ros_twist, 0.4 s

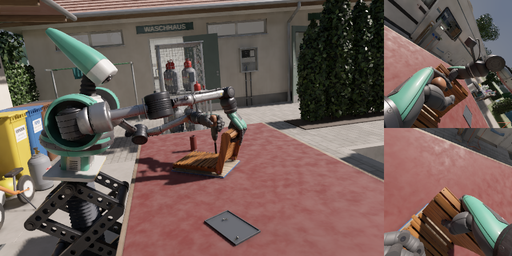R 679 -3 140, -34 27 -90, 83 -36 -42, 0, tips 19 39 124, 20 52 124, 5 46 124, -11 46 119, -27 84 110. L 615 55 212, -12 -99 -9, -99 11 8, 16, tips 15 -29 124, 21 -60 125, 4 -61 125, -12 -63 121, -28 -68 109. Base. Camera 359 -1144 481, 12 97 -22, 99 -14 -9

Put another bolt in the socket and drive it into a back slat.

right_twist: {linear: {x: 0.005, y: -0.029, z: -0.002}, angular: {x: 0.07, y: 0.11, z: -0.07}}
right_gripper: {position: 0.000}
right_thumb: {thumb_x: 0.000, thumb_y: 0.000, thumb_z: 0.000}
right_index: {index_x: 0.000, index_y: 0.000, index_z: 0.000}
right_middle: {middle_x: 0.000, middle_y: 0.000, middle_z: 0.000}
right_ring: {ring_x: 0.000, ring_y: 0.000, ring_z: 0.000}
right_little: {little_x: 0.000, little_y: 0.000, little_z: 0.000}
left_twist: {linear: {x: 0.003, y: 0.019, z: 0.004}, angular: {x: -0.01, y: -0.07, z: 0.08}}
left_gripper: {position: 0.016}
left_thumb: {thumb_x: -0.001, thumb_y: 0.009, thumb_z: 0.001}
left_index: {index_x: 0.000, index_y: -0.005, index_z: 0.003}
left_middle: {middle_x: 0.000, middle_y: -0.003, middle_z: 0.000}
left_ring: {ring_x: 0.000, ring_y: 0.000, ring_z: 0.000}
left_little: {little_x: 0.000, little_y: 0.000, little_z: 0.000}
cmd_vel: {linear: {x: 0.000, y: 0.000}, angular: {z: 0.000}}
